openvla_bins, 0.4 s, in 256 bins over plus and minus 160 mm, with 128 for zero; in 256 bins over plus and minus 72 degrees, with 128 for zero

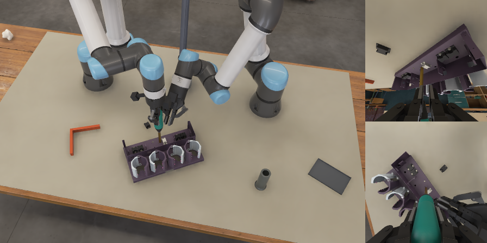R -96 -19 1300, 2 59 81, 27 -78 56, 36. L -57 -9 1407, -31 93 19, 91 35 -24, 10. Camera 2011, 0 -59 -81

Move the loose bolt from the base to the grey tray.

128 127 129 128 128 128 79 128 128 128 128 128 128 30
